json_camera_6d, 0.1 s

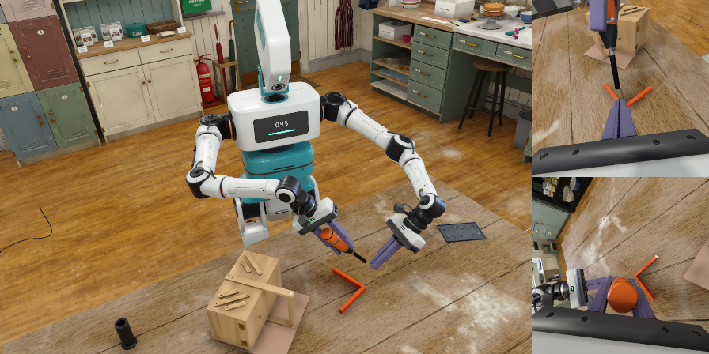R 234 210 1236, 66 68 32, -73 49 47, 37. L 347 279 1317, -59 75 29, -25 -51 82, 2. Base. Camera 1854, -8 -83 -55
{"right": {"position": [0.234, 0.210, 1.236], "rotation": [-0.160, 0.549, -0.820, -0.733, 0.491, 0.471], "gripper": 0.037}, "left": {"position": [0.347, 0.279, 1.317], "rotation": [-0.766, -0.416, -0.491, -0.247, -0.514, 0.821], "gripper": 0.002}, "base": [0.000, 0.000, 0.000]}

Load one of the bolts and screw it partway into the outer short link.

{"right": {"position": [0.234, 0.209, 1.235], "rotation": [-0.160, 0.549, -0.821, -0.733, 0.491, 0.471], "gripper": 0.000}, "left": {"position": [0.341, 0.276, 1.315], "rotation": [-0.765, -0.416, -0.491, -0.247, -0.514, 0.821], "gripper": 0.000}, "base": [0.000, 0.000, 0.000]}
